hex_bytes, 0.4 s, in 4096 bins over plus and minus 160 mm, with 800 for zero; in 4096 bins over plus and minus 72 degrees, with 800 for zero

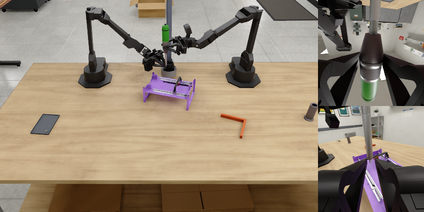R 24 787 1344, 71 18 -68, -69 1 -72, 15. L 23 662 1337, -97 -8 -22, 22 -2 -97, 36. Camera 956, -1 63 78, 100 1 0

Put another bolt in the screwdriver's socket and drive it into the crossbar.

7E780A70480C7F8812C647F97FF8008027FB8039AF
